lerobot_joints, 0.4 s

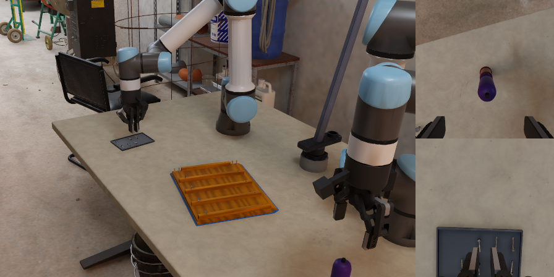R joints -28 5 127 129 86 54, 498 -477 843, -1 9 -100, 99 13 0, 13. L joints -34 0 97 98 90 -49, 543 581 1056, 1 0 -100, -26 -97 0, 85. Camera 1157 989 1547, -51 -75 -43, -83 55 4
{"right_j1.pos": -27.9, "right_j2.pos": 4.6, "right_j3.pos": 126.9, "right_j4.pos": 128.7, "right_j5.pos": 85.7, "right_j6.pos": 54.5, "right_grip.pos": 16, "left_j1.pos": -33.7, "left_j2.pos": 0.1, "left_j3.pos": 97.5, "left_j4.pos": 97.8, "left_j5.pos": 90.0, "left_j6.pos": -48.7, "left_grip.pos": 100}

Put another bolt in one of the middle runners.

{"right_j1.pos": -31.2, "right_j2.pos": 7.0, "right_j3.pos": 127.4, "right_j4.pos": 134.3, "right_j5.pos": 89.8, "right_j6.pos": 48.9, "right_grip.pos": 16, "left_j1.pos": -33.7, "left_j2.pos": 0.3, "left_j3.pos": 97.3, "left_j4.pos": 97.5, "left_j5.pos": 90.1, "left_j6.pos": -48.6, "left_grip.pos": 100}
